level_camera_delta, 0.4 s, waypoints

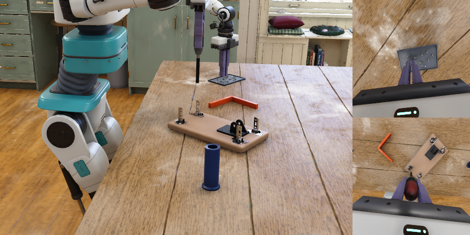R 78 341 1544, 0 100 0, -16 0 -99, 33. L 213 580 2020, 0 100 0, 73 0 69, 7. Base. Camera 619, 0 36 93, 100 -1 0

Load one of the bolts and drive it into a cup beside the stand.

R495498598501502500467 L500500500500500500502 B500500500
